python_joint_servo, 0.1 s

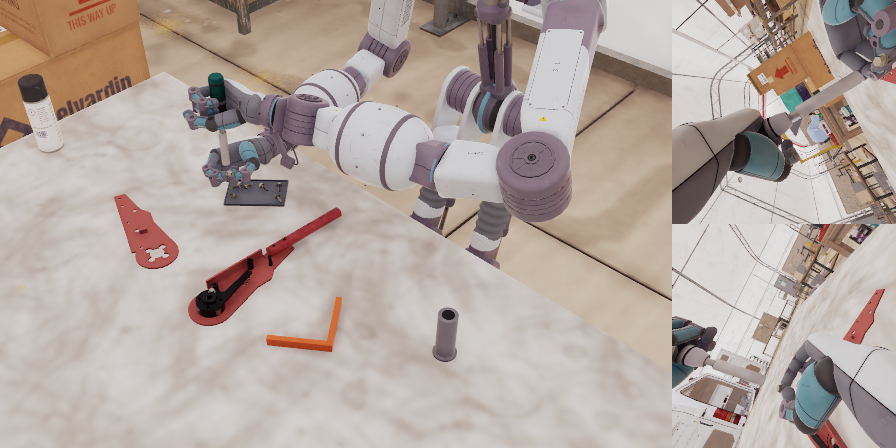R joints -6 19 -5 115 -20 -5 135, 591 -200 947, 69 72 10, 73 -68 -12, 0, tips 20 49 133, 28 67 136, 9 54 88. L joints 78 29 -89 110 -46 -17 27, 662 -226 1142, 88 -48 1, 48 87 -9, 0, tips 47 -77 128, 30 -51 80, 8 -50 80. Torso joints 546. Base. Camera 1337 900 1970, -52 -54 -66, -70 71 -3
right.servo_j([-0.098, 0.329, -0.092, 2.005, -0.349, -0.086, 2.357])
right.gripper.move(0.000)
right.move_thumb(0.020, 0.049, 0.133)
right.move_index(0.028, 0.067, 0.136)
right.move_middle(0.009, 0.054, 0.088)
left.servo_j([1.368, 0.508, -1.549, 1.914, -0.800, -0.289, 0.464])
left.gripper.move(0.000)
left.move_thumb(0.047, -0.077, 0.128)
left.move_index(0.030, -0.051, 0.080)
left.move_middle(0.008, -0.050, 0.080)
torso.move(0.546)
base.move(0.000, 0.000, 0.000)

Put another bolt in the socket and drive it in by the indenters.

right.move_thumb(0.023, 0.053, 0.131)
right.move_index(0.029, 0.063, 0.133)
left.servo_j([1.402, 0.511, -1.567, 1.925, -0.760, -0.301, 0.459])
left.move_thumb(0.046, -0.080, 0.126)
left.move_index(0.031, -0.059, 0.074)
left.move_middle(0.008, -0.050, 0.078)
